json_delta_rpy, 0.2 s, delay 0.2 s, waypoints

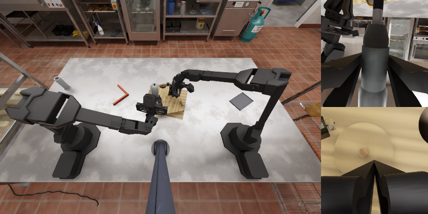R 354 -63 812, 3 34 -94, 100 -9 0, 0. L 246 26 946, 97 -17 -17, 17 99 0, 29. Head 0 60. Camera -93 0 1412, 50 0 -87, 0 -100 0

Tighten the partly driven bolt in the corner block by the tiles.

{"right": {"position": {"x": -0.1, "y": 0.2, "z": 0.2}, "rotation": {"roll": -0.3, "pitch": 0.3, "yaw": -0.6}}, "left": {"position": {"x": 0.0, "y": 0.3, "z": -2.2}, "rotation": {"roll": 0.2, "pitch": 0.2, "yaw": -0.5}, "grip": 0.29}, "head": {"pan": -0.2, "tilt": 0.0}}
